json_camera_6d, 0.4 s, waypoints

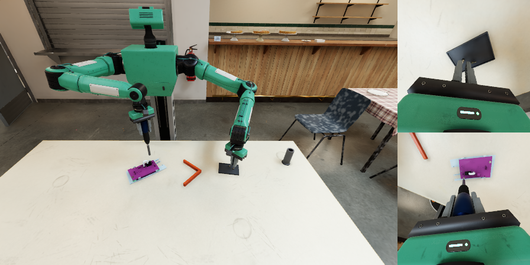R -277 -8 935, 0 84 54, -77 35 -54, 37. L 194 174 1001, -1 82 57, -71 -41 58, 8. Base. Camera 1510, 1 -83 -56
{"right": {"position": [-0.277, -0.008, 0.935], "rotation": [0.643, 0.415, -0.644, -0.766, 0.353, -0.538], "gripper": 0.037}, "left": {"position": [0.194, 0.174, 1.001], "rotation": [-0.706, 0.397, -0.586, -0.708, -0.406, 0.577], "gripper": 0.008}, "base": [0.000, 0.000, 0.000]}

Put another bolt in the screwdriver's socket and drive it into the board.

{"right": {"position": [-0.277, -0.009, 0.934], "rotation": [0.643, 0.415, -0.644, -0.766, 0.353, -0.537], "gripper": 0.000}, "left": {"position": [0.200, 0.167, 1.004], "rotation": [-0.705, 0.454, -0.545, -0.708, -0.407, 0.577], "gripper": 0.009}, "base": [0.000, 0.000, 0.000]}
